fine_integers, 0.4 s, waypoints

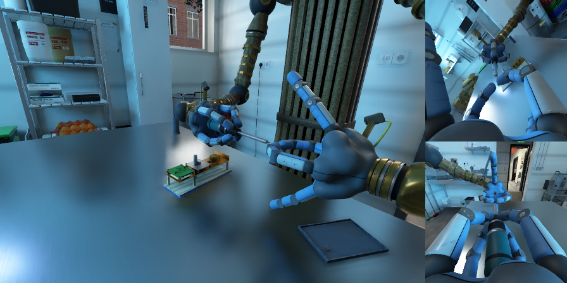R 582 125 203, 1 100 -4, 72 -3 -70, 24, tips 0 -21 178, 21 2 178, -2 23 178, -22 -1 177. L 579 271 200, -1 -100 -2, -100 1 -4, 8, tips 0 13 163, 146 0 157, 0 -14 163, -146 0 157. Base. Camera 945 519 345, -57 -76 -32, -80 60 1
58153,12526,20316,-15177,-6272,-6253,2424,0,-2083,17792,2056,157,17771,-168,2301,17803,-2245,-91,17746,57875,27093,19998,11945,-12565,12255,789,0,1340,16338,14612,-6,15744,-8,-1410,16335,-14585,22,15732,0,0,0

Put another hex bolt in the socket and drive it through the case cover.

58856,10814,20817,-16311,-8453,-6432,942,300,720,15894,-1943,42,14768,44,-1603,14900,1382,29,15139,57791,28707,19137,11405,-15183,13140,0,0,926,16209,14627,-6,15779,-8,-973,16222,-14560,25,15762,8,8,1
